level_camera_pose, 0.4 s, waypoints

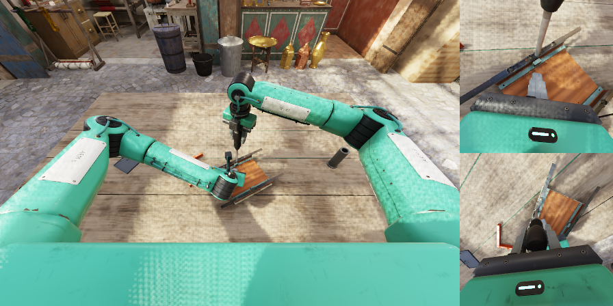R 32 463 434, -1 100 -2, 86 0 -51, 37. L 22 620 377, 20 70 69, 96 -1 -27, 0. Base. Head 0 52. Camera 650, 0 79 61, 100 0 0
R508616358499600498586500449037 L506655344520570569596499473000 B500500500 E500500

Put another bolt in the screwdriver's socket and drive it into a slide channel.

R508612359499600498586500449028 L505657344519571568596500473000
